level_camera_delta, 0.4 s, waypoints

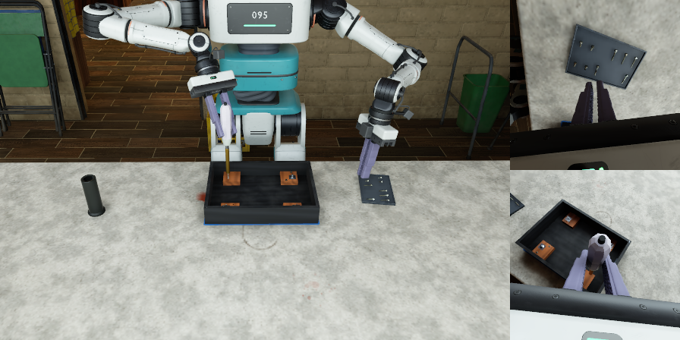R -79 587 1074, 30 77 -57, -89 0 -46, 28. L 328 729 1079, -14 99 -10, 36 -4 -93, 9. Base. Camera 781, 0 56 83, 100 0 0

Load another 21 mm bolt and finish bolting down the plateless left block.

R500499500500500500472 L509502499504531488501 B500500500
